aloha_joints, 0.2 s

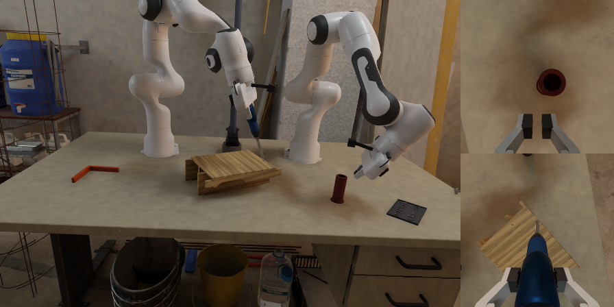R joints 32 -2 12 130 19 37 -44, 449 47 302, 6 33 -94, 97 -25 -3, 37. L joints 11 21 -29 127 41 66 24, 525 426 125, -19 -54 -82, -94 35 0, 10. Camera 1473 -36 515, -94 2 -33, 0 100 5
[0.197, 0.363, -0.508, 2.209, 0.710, 1.152, 0.422, 0.13, 0.567, -0.033, 0.211, 2.277, 0.339, 0.642, -0.776, 0.46]

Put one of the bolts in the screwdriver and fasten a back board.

[0.215, 0.400, -0.574, 2.205, 0.631, 1.044, 0.352, 0.13, 0.552, -0.150, 0.193, 2.409, 0.347, 0.666, -0.813, 0.34]
